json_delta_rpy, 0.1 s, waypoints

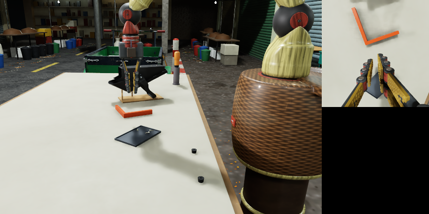R 603 -54 139, 0 -1 -100, -98 -18 0, 12. Base. Camera 461 969 400, 2 -95 -31, -100 -3 1

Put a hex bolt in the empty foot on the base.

{"arm": {"position": {"x": -21.3, "y": 72.1, "z": -38.6}, "rotation": {"roll": 0.4, "pitch": 0.2, "yaw": 3.0}}, "base": {"forward": 0.0, "left": 0.5, "turn_left": 0.0}}
